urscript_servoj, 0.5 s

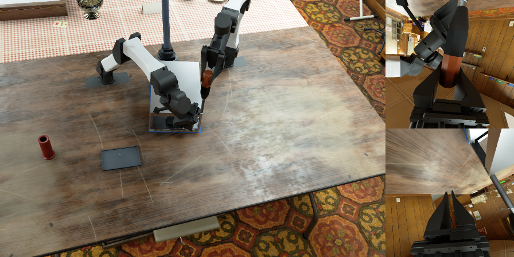R joints 21 41 51 57 60 -24, 524 -46 901, 24 63 -74, -83 53 19, 10. L joints 35 0 89 21 90 0, 451 24 1070, 77 -55 -34, 58 81 0, 34. Camera 1401 -410 2071, -58 25 -78, 29 95 9
servoj([0.3659, 0.7126, 0.8837, 1.0005, 1.0393, -0.4158]) # right
rq_move(222) # right
servoj([0.6124, -0.0018, 1.5529, 0.3642, 1.5626, 0.0008]) # left
rq_move(140) # left

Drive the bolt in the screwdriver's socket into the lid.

servoj([0.6124, -0.0043, 1.5567, 0.3603, 1.5623, 0.0018]) # left
rq_move(178) # left
